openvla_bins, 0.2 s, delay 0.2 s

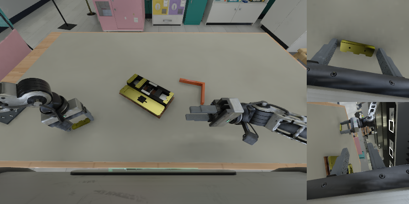R 121 37 350, -100 0 0, 0 -55 -84, 40. L -312 89 468, 0 55 84, -87 42 -27, 86. Base. Head 0 57. Camera 453, 0 -55 -84

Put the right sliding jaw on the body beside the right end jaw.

128 128 128 128 128 128 93 128 127 126 128 128 128 133 128 128 128 128 128
